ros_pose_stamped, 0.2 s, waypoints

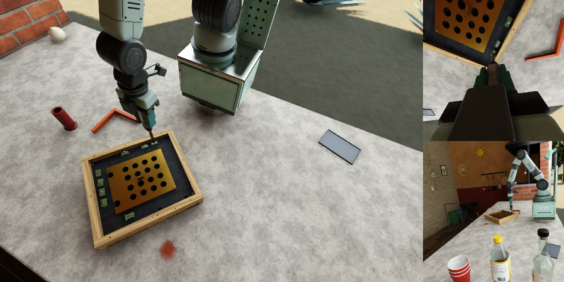R 348 -84 178, 0 0 -100, -2 -100 0, 29. Camera 604 231 644, -51 -19 -84, -44 89 6
pose: {position: {x: 0.3480, y: -0.0837, z: 0.1781}, orientation: {x: -1.000, y: 0.012, z: -0.001, w: 0.001}}
gripper: {position: 0.0293}

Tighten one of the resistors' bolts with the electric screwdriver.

pose: {position: {x: 0.3480, y: -0.0837, z: 0.1751}, orientation: {x: -1.000, y: 0.012, z: -0.002, w: 0.000}}
gripper: {position: 0.0000}
